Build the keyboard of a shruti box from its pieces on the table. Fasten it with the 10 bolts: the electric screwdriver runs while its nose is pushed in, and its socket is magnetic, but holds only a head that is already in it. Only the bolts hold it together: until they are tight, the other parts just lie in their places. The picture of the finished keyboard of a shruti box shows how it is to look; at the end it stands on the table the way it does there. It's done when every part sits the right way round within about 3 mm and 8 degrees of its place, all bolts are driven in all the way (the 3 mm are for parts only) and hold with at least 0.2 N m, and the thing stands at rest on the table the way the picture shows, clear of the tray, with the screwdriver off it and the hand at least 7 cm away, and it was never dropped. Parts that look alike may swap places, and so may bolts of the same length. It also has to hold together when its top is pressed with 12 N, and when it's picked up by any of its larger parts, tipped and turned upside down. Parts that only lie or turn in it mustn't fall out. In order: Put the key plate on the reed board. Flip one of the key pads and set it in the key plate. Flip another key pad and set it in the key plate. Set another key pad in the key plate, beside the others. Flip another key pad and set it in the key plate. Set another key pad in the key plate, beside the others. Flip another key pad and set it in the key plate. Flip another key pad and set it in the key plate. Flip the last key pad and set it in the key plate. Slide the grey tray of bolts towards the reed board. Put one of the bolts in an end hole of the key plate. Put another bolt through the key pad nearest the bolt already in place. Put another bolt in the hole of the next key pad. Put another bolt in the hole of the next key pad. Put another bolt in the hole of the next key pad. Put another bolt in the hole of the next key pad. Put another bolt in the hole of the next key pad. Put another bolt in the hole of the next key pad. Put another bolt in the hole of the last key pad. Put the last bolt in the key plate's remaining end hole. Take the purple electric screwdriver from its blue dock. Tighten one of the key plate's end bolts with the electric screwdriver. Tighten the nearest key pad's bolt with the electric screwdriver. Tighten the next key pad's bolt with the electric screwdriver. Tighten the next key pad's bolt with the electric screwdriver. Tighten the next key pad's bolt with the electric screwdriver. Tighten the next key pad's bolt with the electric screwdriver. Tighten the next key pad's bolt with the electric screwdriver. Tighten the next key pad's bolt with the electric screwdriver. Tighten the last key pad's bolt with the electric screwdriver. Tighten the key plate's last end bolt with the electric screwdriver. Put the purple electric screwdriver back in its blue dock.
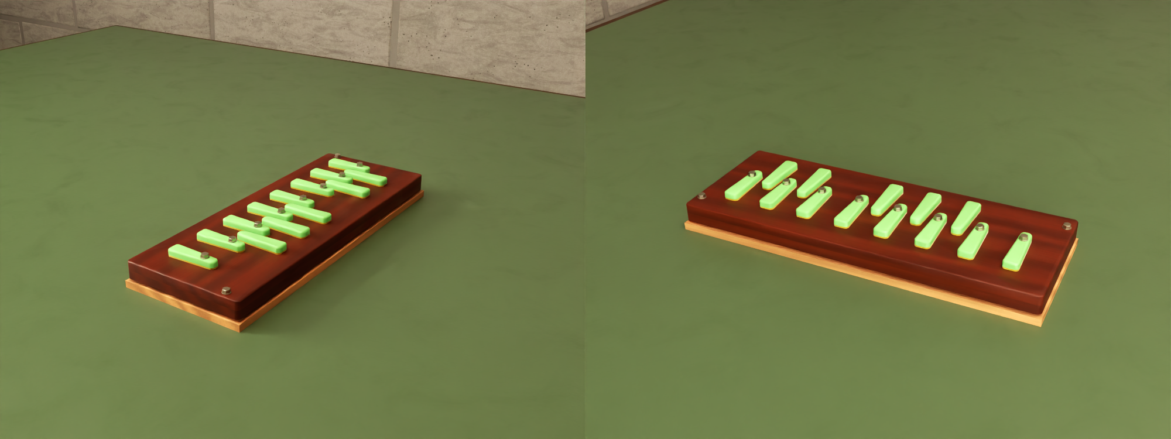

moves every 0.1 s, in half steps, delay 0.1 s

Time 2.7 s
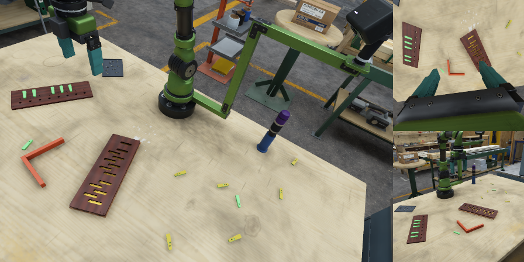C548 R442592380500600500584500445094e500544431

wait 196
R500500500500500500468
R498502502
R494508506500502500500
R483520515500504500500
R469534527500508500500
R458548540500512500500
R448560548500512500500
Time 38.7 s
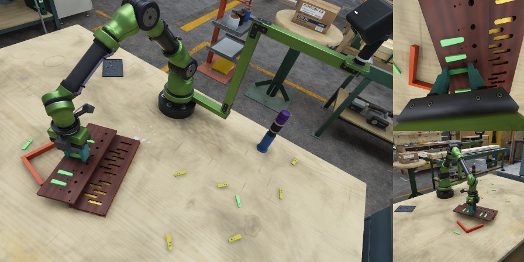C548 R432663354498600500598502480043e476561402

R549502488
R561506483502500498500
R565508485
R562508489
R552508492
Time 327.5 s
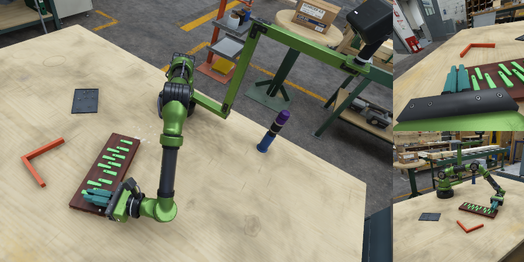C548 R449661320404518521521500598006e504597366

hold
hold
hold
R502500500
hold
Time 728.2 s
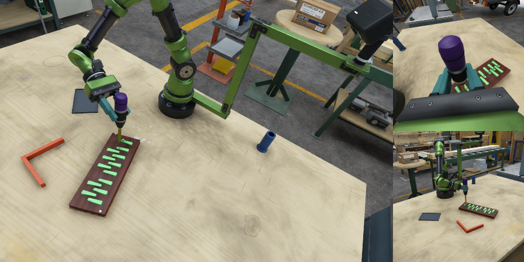C548 R464632373566542437433493426037e477551427

R486494495505500488500
R494494498504500494500
hold
R500498500500500498500
hold
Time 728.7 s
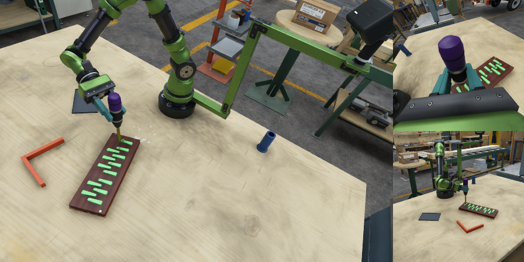C548 R462631372568540439433500426037e474552426

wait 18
R500498502
R502498506
R508500510
R511500514
R509500512
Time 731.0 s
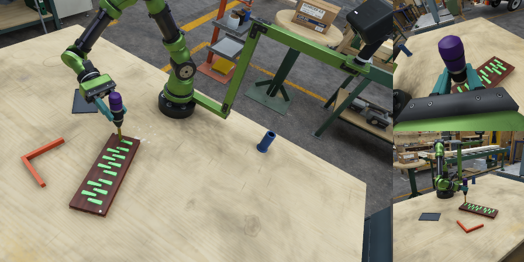C548 R463631374568540439433500426037e475552427

R504502508
R502504504
hold
R500500500
hold
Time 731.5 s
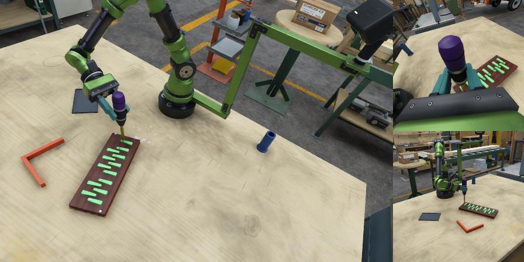C548 R464632375568540439433500426037e475552428

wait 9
R500498498
R500500498
R500502500
R500504500
hold
R498502500
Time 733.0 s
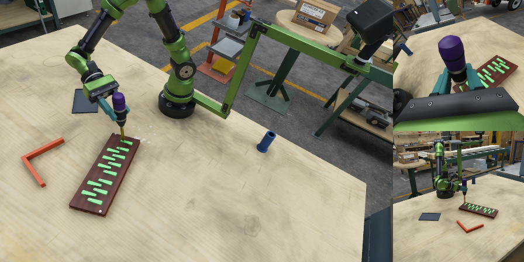C548 R464633375568540439433500426037e475552427

R498500498
R500500498
R500500500
R500502502
hold
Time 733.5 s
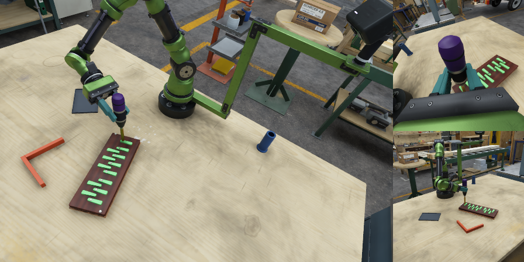C548 R464633375568540439433500426037e474552427

hold
hold
hold
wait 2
R500502498
hold
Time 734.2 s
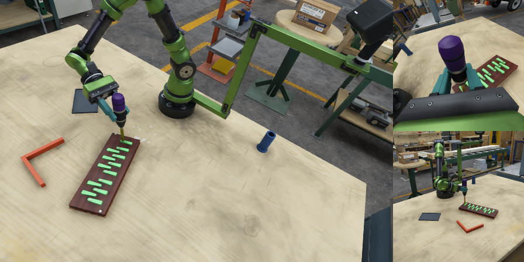C548 R464633375568539439433500426037e474552427

R500502500
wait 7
R500504500
R500506500
hold
hold
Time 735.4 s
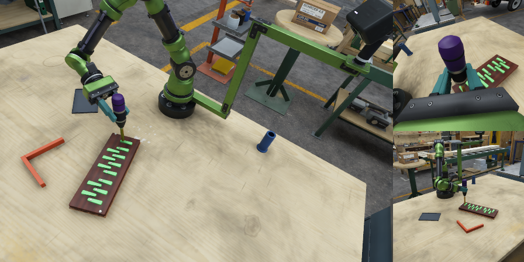C548 R464634375568539439433500426037e473553427

R502504500
hold
R500506500
hold
hold
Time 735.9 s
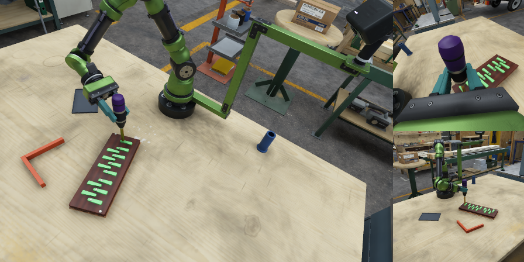C548 R464634375568539439433500426037e473553427

hold
hold
R502506500
hold
hold
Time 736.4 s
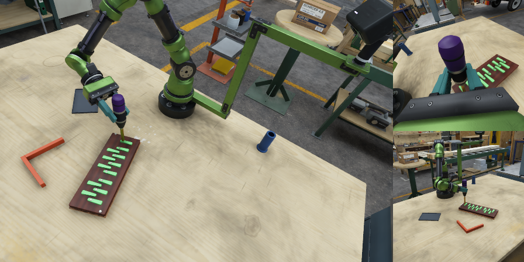C548 R464634375568539439433500426037e473553427

hold
hold
hold
Re502502490
hold
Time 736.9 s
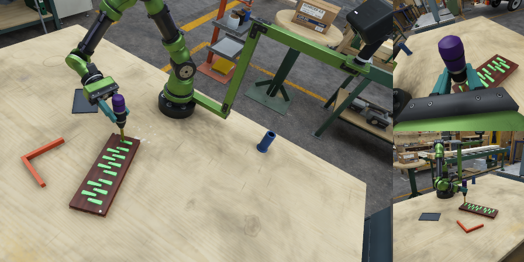C548 R464634375568539439433500426037e473553426

hold
hold
R500506500
hold
hold
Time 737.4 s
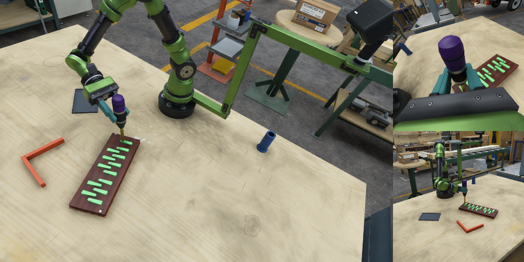C548 R464634375568539439433500426037e473553426

hold
hold
hold
hold
hold
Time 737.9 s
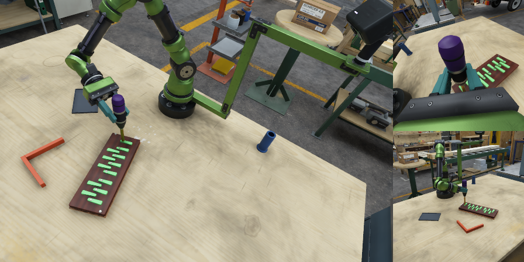C548 R464634375568539439433500426037e473553426

hold
hold
R502506500
R502508500
hold
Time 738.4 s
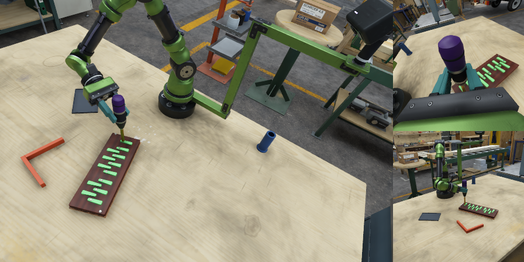C548 R464635375568539438433500426037e473553425

R500506500
R500508500
hold
R502508500
hold
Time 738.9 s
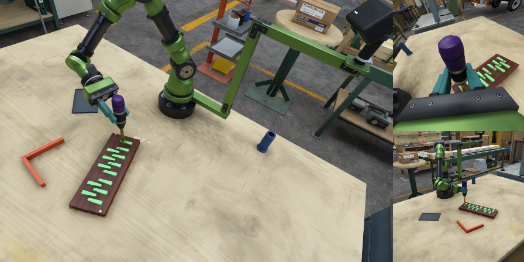C548 R464635375569539438433501426037e473553425

R502510500
hold
R502508500
hold
hold
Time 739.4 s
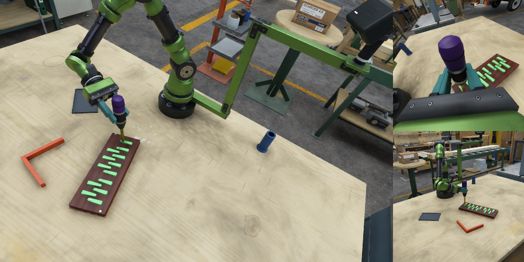C548 R464635375568539438433501426037e473553425

R502508500
hold
hold
R502508500
hold
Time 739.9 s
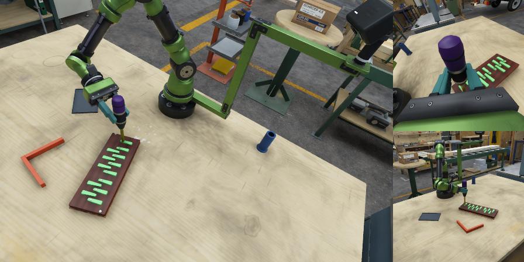C548 R464635375568539438433500426037e473553425

hold
R502508500
hold
R502510500
hold
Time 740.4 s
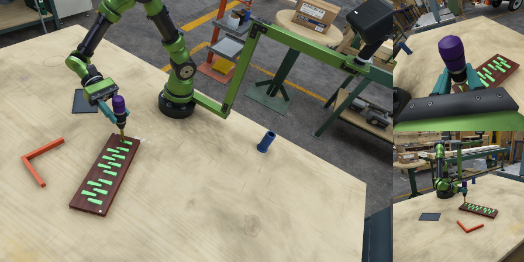C548 R464635375569539439433501425037e472554425

R502508500
hold
hold
hold
hold
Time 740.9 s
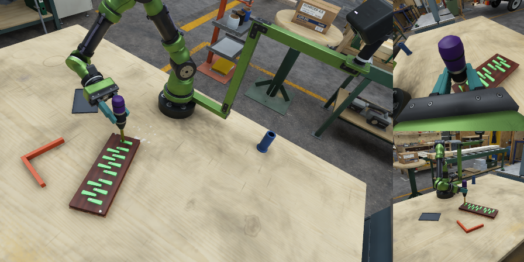C548 R464635375568539439433500426037e473553425

hold
hold
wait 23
R502504502498500504500
R506500504
R508500506494500506500
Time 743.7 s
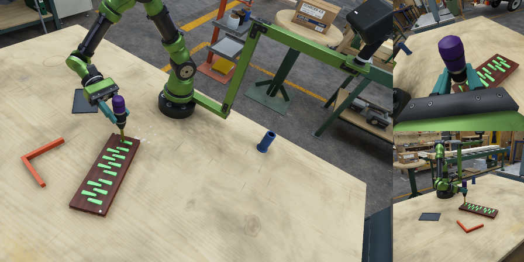C548 R464635375568539438433500426037e473553425

R512504509490500510500
R515504511488500511500
R515504513488498511500
R515506513487498513500
R515506513487500513500
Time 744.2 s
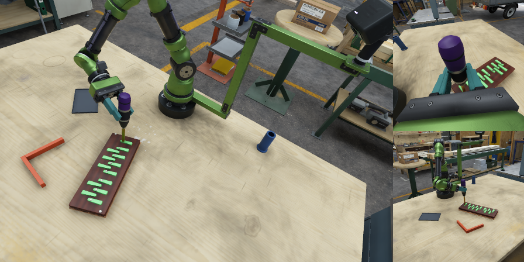C548 R468635378564539434434485426037e477551429

R515506515487500513500
R517508517485498515500
R517508517485498515500
R517508515485500515500
R513504511488500511500
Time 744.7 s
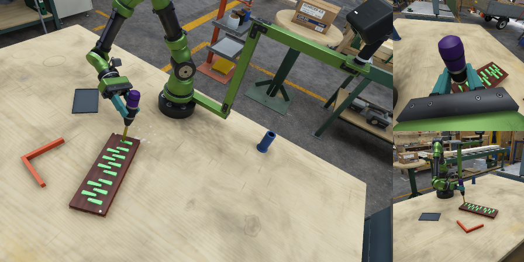C548 R472637383559537429437466430037e479549432

R506498506494498504500
R502490502
R500484498
R492482498504500500500
R482482499510502496500
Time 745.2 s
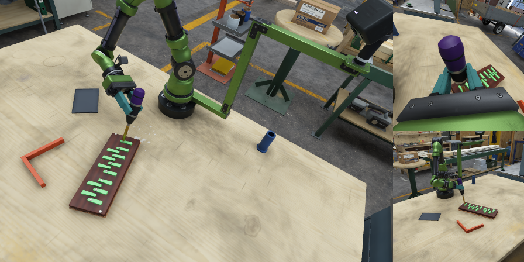C548 R473635384558537428439461431037e481548433

R472488495514502491500
R466494492518502489500
R463498490519502487500
R461498490517502485500
R462498492515500483500
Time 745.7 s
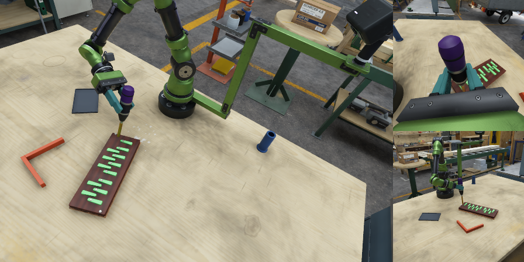C548 R464633382561543433435479427037e478550431

R464496492515500483500
R466496492511500483500
R468496493509500484500
R478496495505500488500
R488498497502500494500
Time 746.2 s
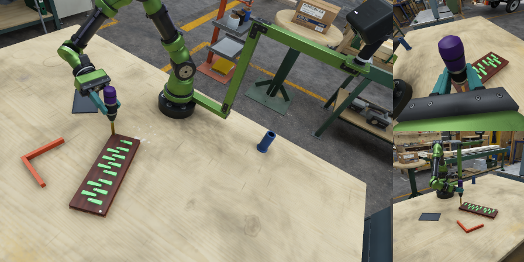C548 R455632380568540439434498425037e469555428

hold
hold
R500498500
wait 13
R502500502
R504500506
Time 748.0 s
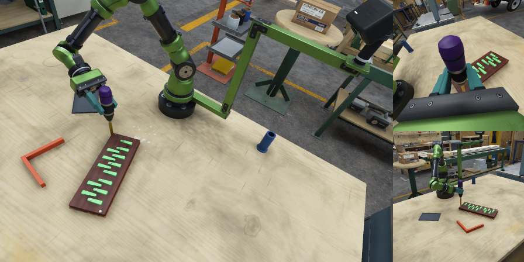C548 R454632380568540439434500425037e469555427

R506500510
R511502512
R508502510
R504502506
R502502504
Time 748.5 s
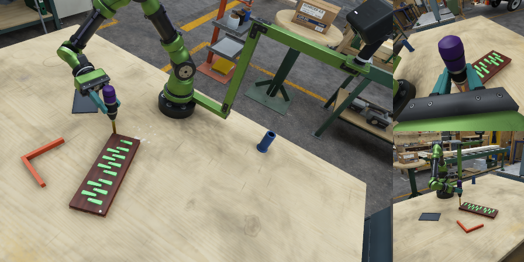C548 R456633382568540439433500425037e470554428

hold
R500500500
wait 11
R498500500
R500502500
R500504500
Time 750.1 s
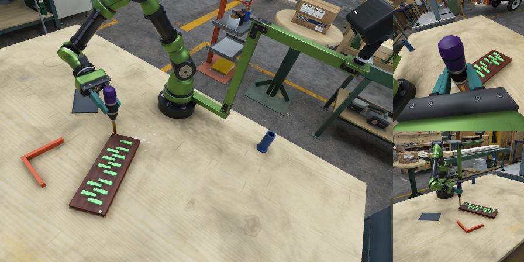C548 R456634383568540439434500425037e469555428

R500504500
hold
R500504502
hold
hold
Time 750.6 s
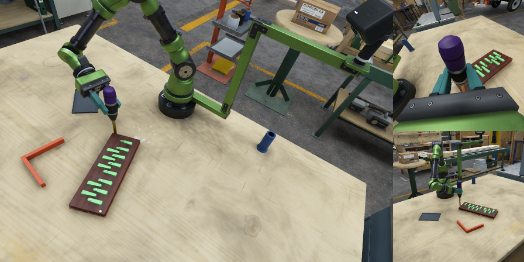C548 R456634383569539439433500425037e469555428

R502504500
hold
hold
R500504500
hold
hold
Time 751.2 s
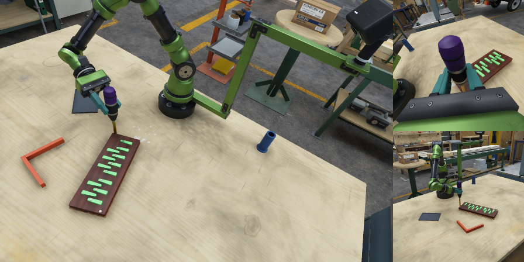C548 R456635383569539439433500425037e469555428

hold
hold
hold
hold
hold
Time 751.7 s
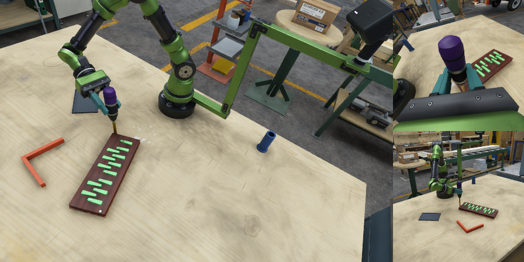C548 R456635383569540439433500425037e469555428

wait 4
R500504500
hold
R500504500
hold
R500506500
hold
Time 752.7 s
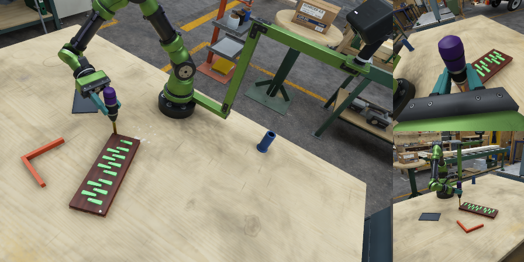C548 R456635383569539439433500425037e468555428

hold
R502504500
hold
hold
R500506500
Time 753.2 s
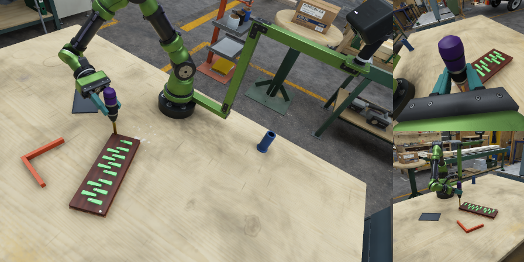C548 R456635383568539439433500425037e468555428

hold
hold
hold
hold
hold
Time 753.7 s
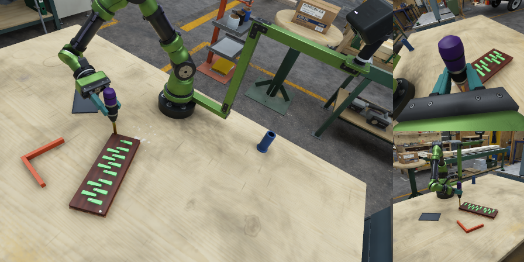C548 R456636383569539439433500425037e468556428

hold
hold
hold
hold
R502506500
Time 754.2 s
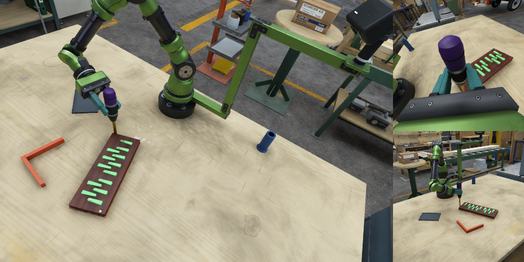C548 R456636383569539439433500425037e468556428

hold
hold
hold
R500506500
hold
